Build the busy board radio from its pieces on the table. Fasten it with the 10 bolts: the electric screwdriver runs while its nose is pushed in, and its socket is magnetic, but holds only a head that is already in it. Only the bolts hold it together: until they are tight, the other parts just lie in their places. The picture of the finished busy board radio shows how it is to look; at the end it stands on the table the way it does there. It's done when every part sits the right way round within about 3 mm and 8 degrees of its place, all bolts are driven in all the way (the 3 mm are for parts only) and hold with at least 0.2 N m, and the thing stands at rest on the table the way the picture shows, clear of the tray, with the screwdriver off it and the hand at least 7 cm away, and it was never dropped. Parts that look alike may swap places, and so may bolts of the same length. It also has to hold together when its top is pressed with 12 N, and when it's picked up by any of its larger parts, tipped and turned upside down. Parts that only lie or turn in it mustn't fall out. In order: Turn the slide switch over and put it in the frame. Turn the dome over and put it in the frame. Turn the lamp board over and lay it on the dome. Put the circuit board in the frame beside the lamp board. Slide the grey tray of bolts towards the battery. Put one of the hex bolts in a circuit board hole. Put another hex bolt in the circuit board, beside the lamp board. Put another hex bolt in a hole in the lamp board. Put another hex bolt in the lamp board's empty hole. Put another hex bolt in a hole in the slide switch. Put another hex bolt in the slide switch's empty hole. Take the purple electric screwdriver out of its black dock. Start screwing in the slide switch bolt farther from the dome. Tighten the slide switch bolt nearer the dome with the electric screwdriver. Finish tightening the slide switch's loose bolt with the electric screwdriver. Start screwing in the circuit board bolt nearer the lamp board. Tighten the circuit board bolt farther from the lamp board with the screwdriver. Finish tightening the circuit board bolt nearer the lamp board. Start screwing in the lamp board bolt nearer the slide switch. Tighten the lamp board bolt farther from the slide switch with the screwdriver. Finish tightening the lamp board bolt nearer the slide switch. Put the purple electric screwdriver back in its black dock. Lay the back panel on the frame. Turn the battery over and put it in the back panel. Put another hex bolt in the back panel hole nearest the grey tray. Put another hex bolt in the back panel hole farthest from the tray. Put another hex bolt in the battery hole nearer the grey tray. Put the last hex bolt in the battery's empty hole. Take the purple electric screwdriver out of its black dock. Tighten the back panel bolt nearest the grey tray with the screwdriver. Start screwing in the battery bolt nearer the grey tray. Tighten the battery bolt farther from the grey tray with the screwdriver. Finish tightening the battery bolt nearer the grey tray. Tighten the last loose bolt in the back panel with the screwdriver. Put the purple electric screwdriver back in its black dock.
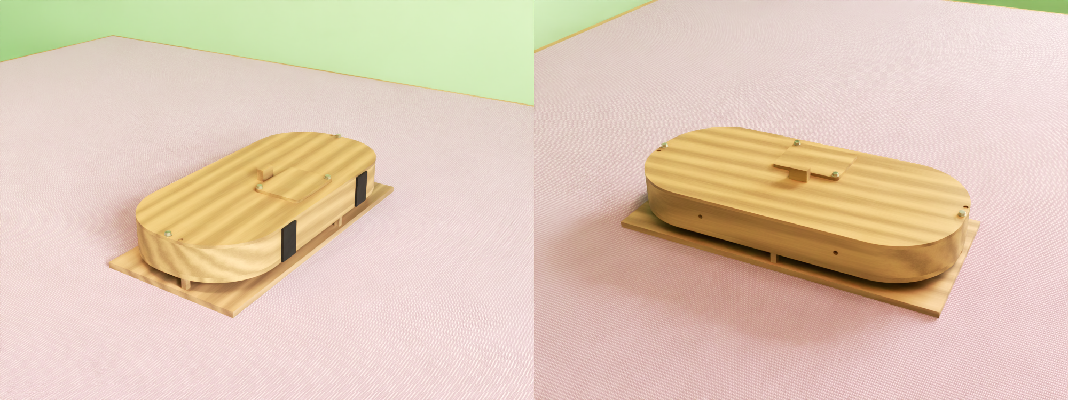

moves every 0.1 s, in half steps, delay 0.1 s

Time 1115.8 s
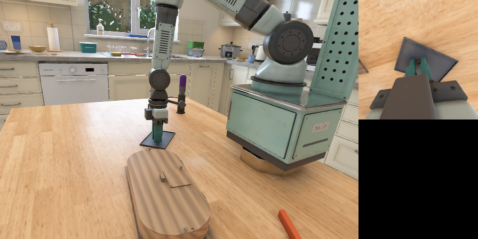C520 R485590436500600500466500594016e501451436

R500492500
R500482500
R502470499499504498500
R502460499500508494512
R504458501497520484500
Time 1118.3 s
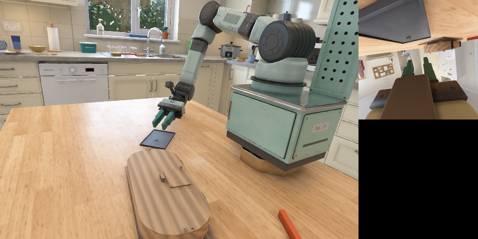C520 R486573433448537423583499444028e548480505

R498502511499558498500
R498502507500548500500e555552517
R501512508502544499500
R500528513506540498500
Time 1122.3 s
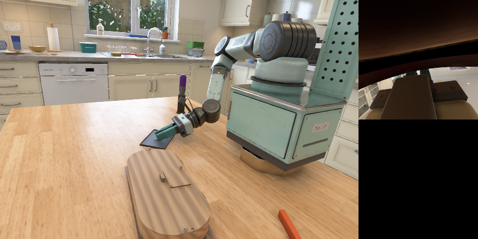C520 R485586436412539472531500405013e558507508

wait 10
R501502502
hold
R501504502
R499504503
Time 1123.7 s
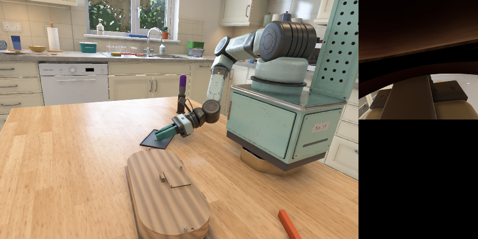C520 R485586436412539472531500405013e558507508

R499504503
R500504500
R500504500
R500504500
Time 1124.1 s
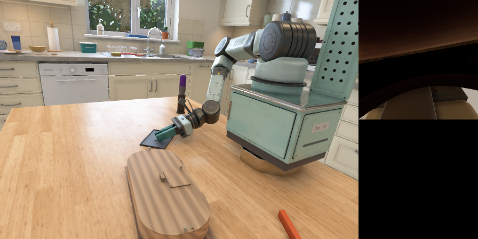C520 R485587437412539472531500405013e558507508

R500500500
hold
hold
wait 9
R500500500500500500496
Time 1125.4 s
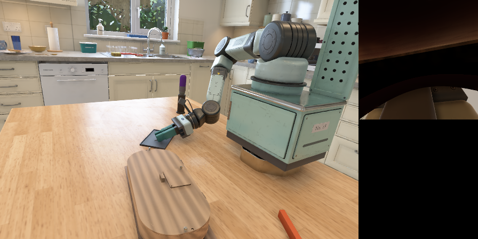C520 R485587437412539472531500405013e558507508

hold
R500500500500500500497
hold
R500500500500500500497
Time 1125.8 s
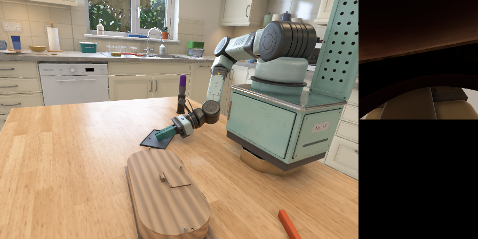C520 R485587437412539472531500405005e558507508

hold
hold
hold
hold
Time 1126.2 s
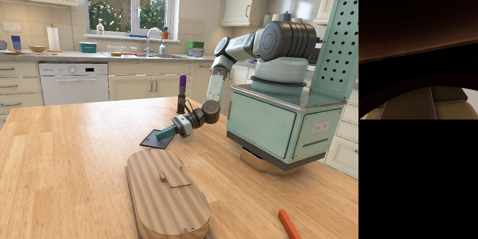C520 R485587437412539472531500405000e558507508

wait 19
R500500500500500500520
hold
hold
hold
hold
hold
hold
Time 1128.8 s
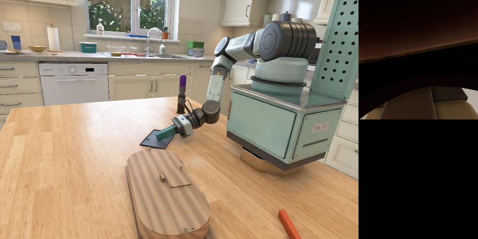C520 R485587437412539472531500405009e558507508

hold
hold
hold
R501496502
R501488502
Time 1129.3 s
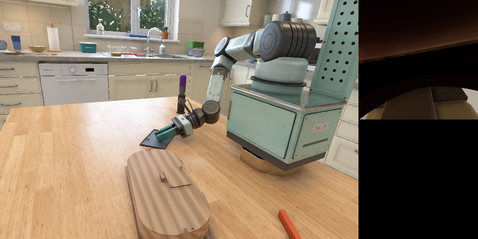C520 R485587437412539472531500405020e558507508

R500476500
R499466498504496501500
R499460496512488498540
R497458499520478497540e473412495
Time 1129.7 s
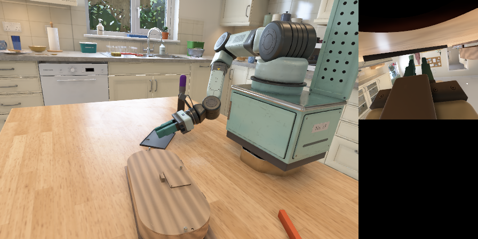C520 R485581437413540471532502405020e557503509

R496464499530468496540
R496478501540456492540e453388474
R494490502546448492540
R493498505549442493531
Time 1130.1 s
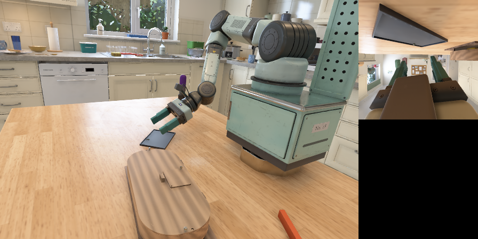C520 R484575437424551461556520419070e549482506

R494502506551438495500e448410450
R494504508551438495500
R494504508549438495500
R496506508545438497500e475458466
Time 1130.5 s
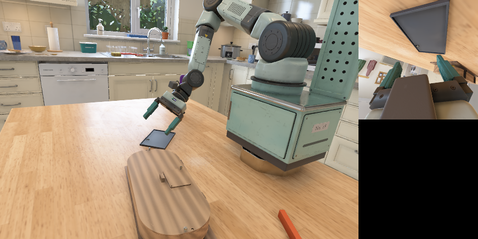C520 R483575438445570454583540461094e539463496

R496506508545434497500
R495508510544434497500e527524529
R493506515544434497500
R493504517542436498500
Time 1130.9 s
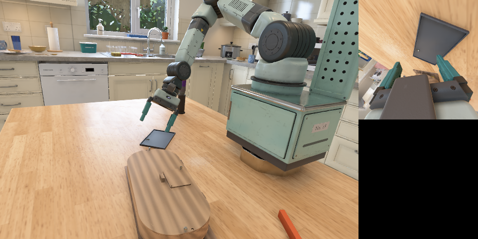C520 R482577440468585458589542517094e537460493

R493504515541434496500
R493508515540432494500
R493508515538432495500
R492506518538432493500
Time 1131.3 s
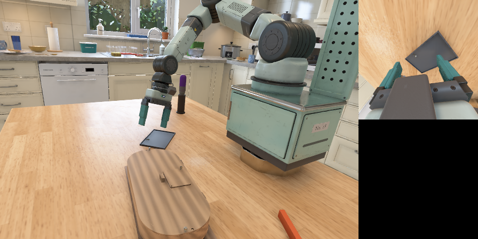C520 R480578443488596474569527567094e535465494

R490506519533436492500
R490506514530446494500
R493506511524458496500
R494502508516472497500
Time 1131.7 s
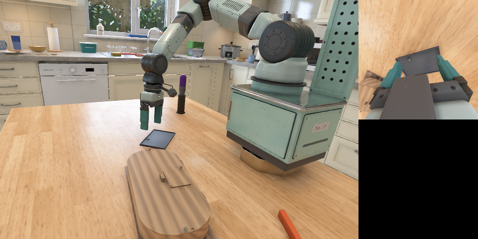C520 R478579446499600494535506594094e526463487

R496500508508484497500
R499500503504494499500
hold
hold
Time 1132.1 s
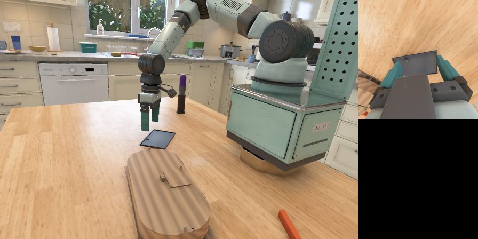C520 R478579447501600500525500597094e522463484

hold
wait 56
R501494497499498498500
R502488493499494496497
R502480482499490498500
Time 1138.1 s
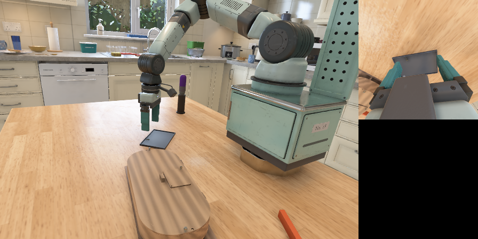C520 R478579447501600499524500597094e522462484

R504476471499486498500
R507482461499482498497
R508494463500482500500
R506514470501486502497
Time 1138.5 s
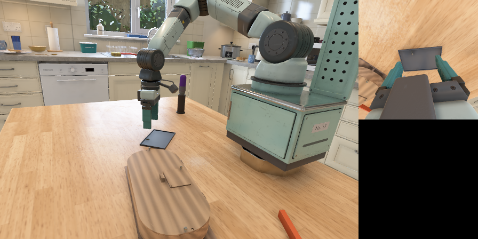C520 R479575441503600499514501599088e521460482

R503532478501492504500e480522492
R502540489501496504497
R501538496
R499530498500500500497
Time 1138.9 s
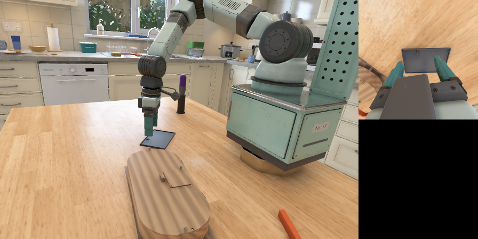C520 R480581437501600500508500600082e518463480

R500520500
R501508502500500500497
hold
R500500500500500500497
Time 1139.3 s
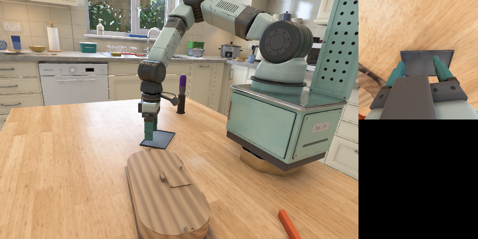C520 R480585437501600500508500600076e516466479

hold
R500500500500500500497
hold
R500500500500500500497
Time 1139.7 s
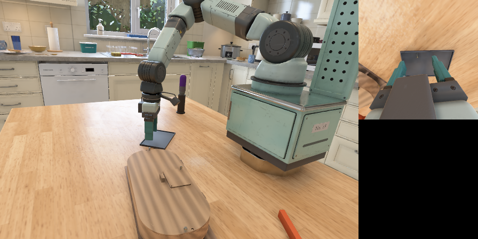C520 R480585437501600500508500600070e516466479

hold
R500500500500500500497
hold
R500500500500500500497
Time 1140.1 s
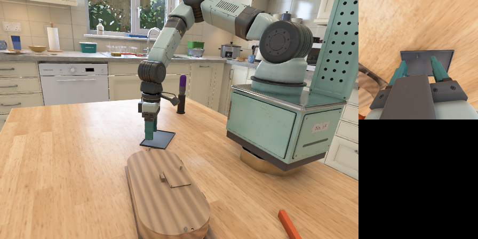C520 R480585437501600500508500600064e516466479

hold
R500500500500500500497
hold
R500500500500500500497
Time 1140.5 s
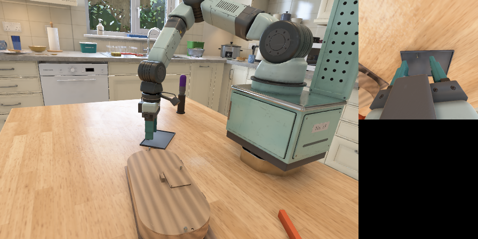C520 R480585437501600500508500600058e516466479

hold
R500500500500500500497
hold
R500500500500500500497
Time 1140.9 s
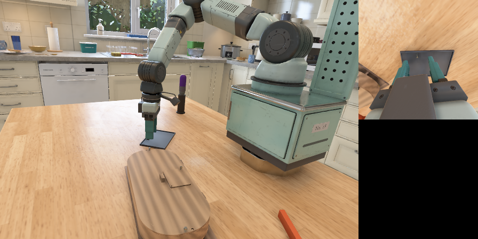C520 R480585437501600500508500600052e516466479

hold
R500500500500500500497
hold
R500502500500500500497
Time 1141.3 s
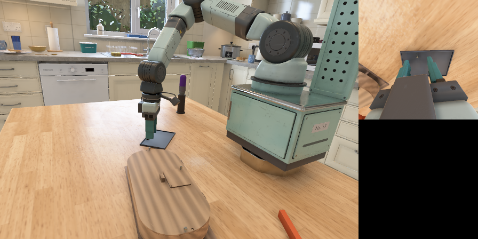C520 R480585437501600500508500600046e516466479

R499504498
R497510497500500500497
R497516497
R497518499500500500497
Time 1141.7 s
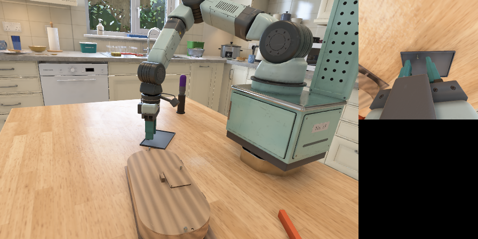C520 R479586436501600500508500600040e515468479

R497518499
R497514499500500500497
R500510500
R500504500500500500497
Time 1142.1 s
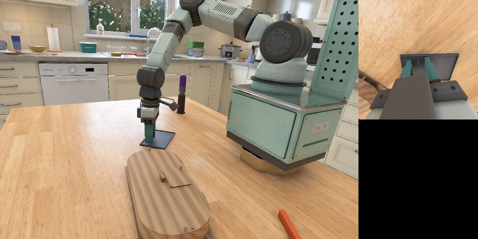C520 R479589436501600500508500600034e513470479

hold
R500500500500500500497
hold
R500500500500500500497
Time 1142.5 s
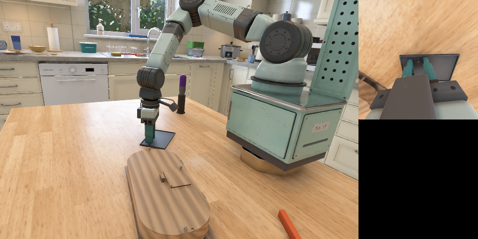C520 R479590436501600500508500600028e513470478

hold
R500500500500500500497
hold
R500500500500500500497
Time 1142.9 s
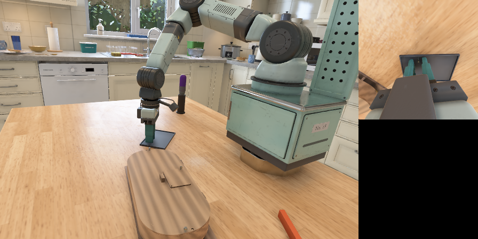C520 R479590436501600500508500600022e513470478

hold
R500500500500500500497
hold
R500500500500500500497
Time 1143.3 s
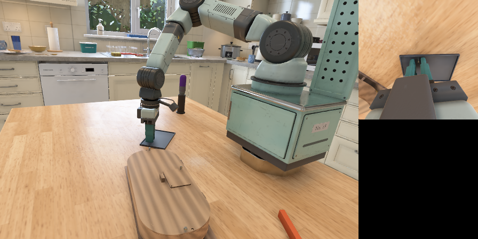C520 R479590436501600500508500600016e513470478

hold
R500500500500500500497
hold
R500500500500500500497
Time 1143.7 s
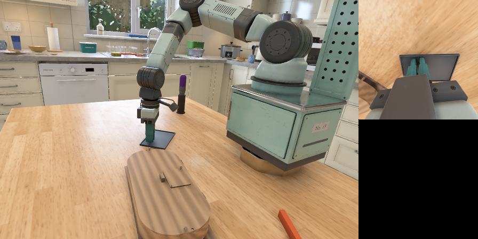C520 R479590436501600500508500600010e513470478

hold
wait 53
R500498500
R500496500
R501492502500498500500
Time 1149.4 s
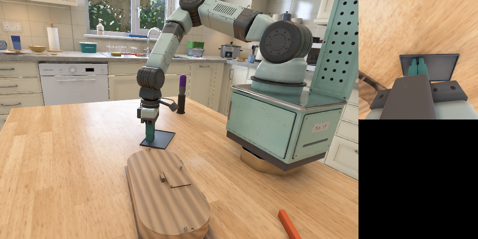C520 R479589436501600500508500600006e513470478

R505488507497494499500
R507486513497488499500
R509488520499482496500
R512490528499474496500
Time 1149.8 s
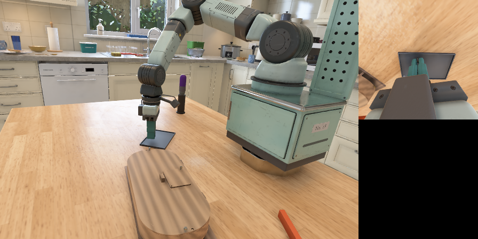C520 R480587438502600499502501600006e515469480

R515496537499470498500e526500527
R515502537500468500500
R513506531501474502500
R511510524501480504500
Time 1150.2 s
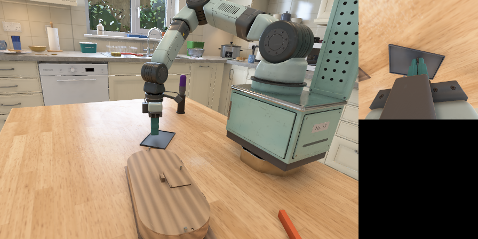C520 R483587445503600499481502598006e520468484

R506512517501488504500
R501512508
R499510504
R501510502
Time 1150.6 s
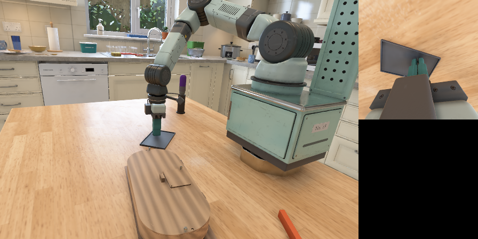C520 R484589448501600500474501597006e522469486

R500506500
hold
R499502498
hold
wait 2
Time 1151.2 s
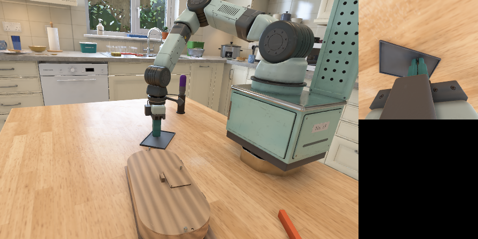C520 R484590448501600500475500597007e521469486

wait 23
R500502500500498500510
hold
hold
hold
hold
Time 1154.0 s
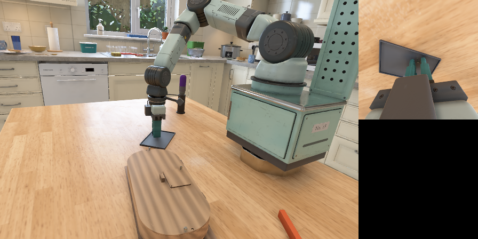C520 R484590448501600500474500596016e521469486

R500494500
R501486497
R501472497498504501500
R502462499496508499512e525476510
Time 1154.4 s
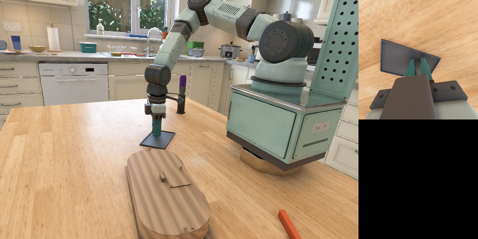C520 R484588447501600500474501596017e521468486

R500456500487520500500
R501460496481530500500
R500470494473544501500
R499482492466556499500
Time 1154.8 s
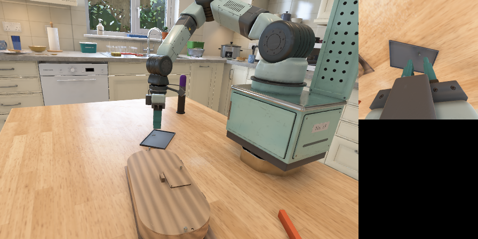C520 R484580447500600490490510599029e528464489

R500492494461566497500
R499496492460568495500
R500498494461570493500
R498496494461568493500
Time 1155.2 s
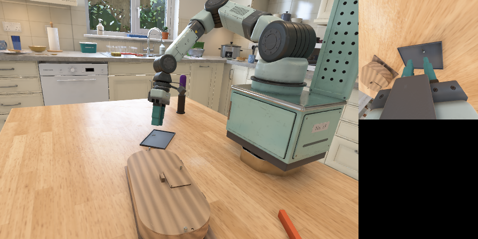C520 R484578445491594466535535587029e540469498

R499496496461570491500
R499494496460570489500
R499494496462568488500
R497496499462568488500
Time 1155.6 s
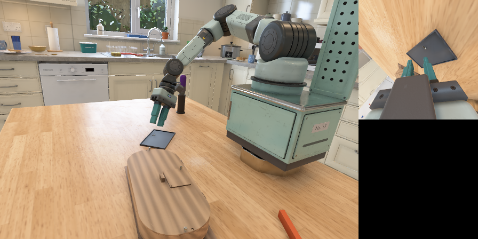C520 R484577445476583449573550547029e552476505

R497496499460570489500
R497494499460568489500
R497494499460566489500
R496496501458568489500
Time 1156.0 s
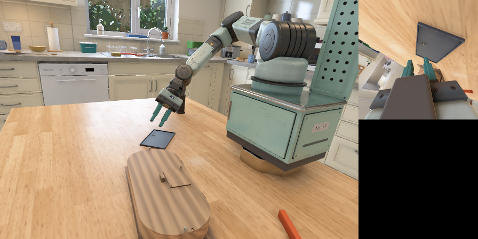C520 R483576444456570444587548492029e562482509

R495496504457566492500
R496496506457566494500
R498494505454566495500
R498494507454566497500
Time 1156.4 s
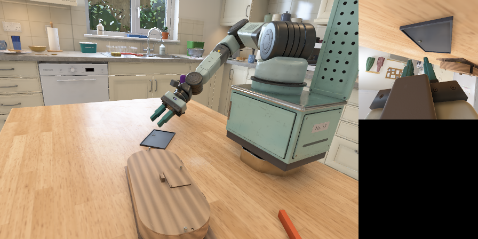C520 R482575445434557452572532439029e571489511

R497498510458560500500e545564501
R497504510459556504500
R498514507466546506500
R499522504474536505500
